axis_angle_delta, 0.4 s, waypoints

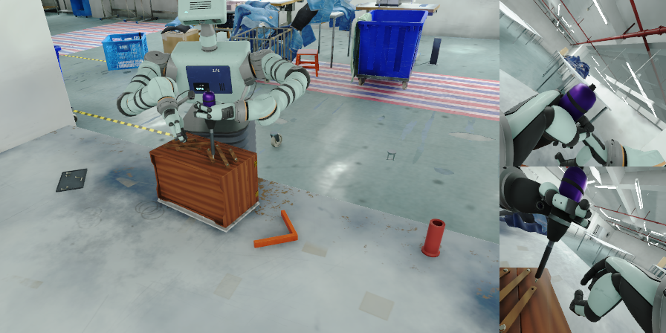R 694 52 263, 24 40 -88, 94 13 32, 4, tips 15 27 91, 15 52 92, 5 36 62. L 678 89 374, -33 -94 7, -94 33 1, 0, tips 11 -37 96, 17 -27 98, 5 -37 68. Base. Camera 1683 390 750, -86 -13 -49, -13 99 -4

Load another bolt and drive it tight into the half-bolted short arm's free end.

right position: 0.0 0.0 0.0; rotation: -0.62 -0.41 0.66 0.1; gripper: 0.4; thumb: 0.0 0.0 0.0; index: 0.0 0.0 0.0; middle: 0.0 0.0 0.0
left position: -0.7 -0.4 -1.0; rotation: 0.93 -0.37 0.00 0.3; thumb: 1.4 -1.5 -0.6; index: 0.4 1.9 -1.6; middle: 0.0 0.1 -0.6
base: 0.0 0.0 0.0
